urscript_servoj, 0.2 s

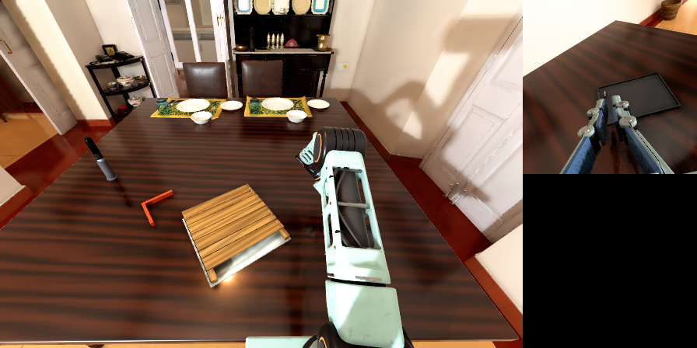R joints 6 65 3 69 -44 88 -38, 496 -224 64, -53 -64 -56, -79 61 5, 10. Torso joints 305. Base. Camera 5 134 690, 75 -1 -66, -1 -100 0
servoj([0.0984, 1.1336, 0.0437, 1.2094, -0.7757, 1.5348, -0.6688])
rq_move(236)
set_torso([0.305])
set_base([0.000, 0.000, 0.0000])

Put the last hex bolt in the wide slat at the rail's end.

servoj([0.0771, 1.2153, 0.0029, 1.1565, -0.8098, 1.5434, -0.6226])
set_base([0.000, 0.000, 0.0001])
